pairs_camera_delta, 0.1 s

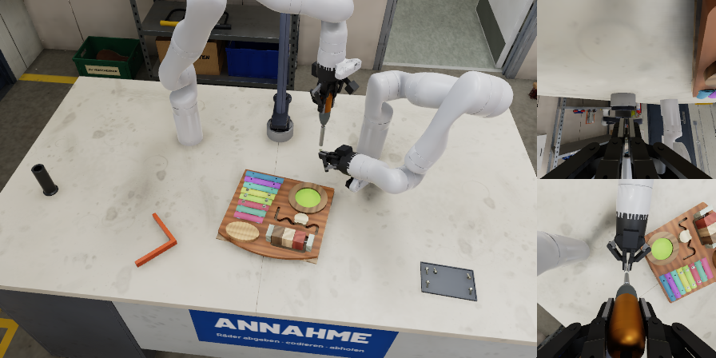R 173 -226 1275, 1 66 75, -72 52 -45, 34. L 189 -77 1416, -57 -26 78, -78 47 -41, 4. Camera 1103, 0 -66 -75

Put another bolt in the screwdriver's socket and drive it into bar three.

R: position x=+1 y=+7 z=+7 grip=-34 | L: position x=+0 y=+0 z=+0 grip=-4
